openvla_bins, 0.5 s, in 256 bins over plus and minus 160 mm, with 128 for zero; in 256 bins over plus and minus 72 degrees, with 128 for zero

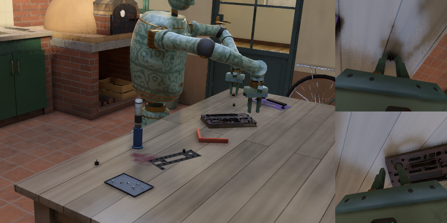R 429 -6 2085, -4 95 31, -97 3 -23, 34. L 419 -121 2639, -4 95 31, -90 -17 40, 26. Base. Camera 692, 5 -95 -30

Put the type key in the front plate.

128 128 128 128 128 128 78 128 128 128 128 128 128 42 128 128 128
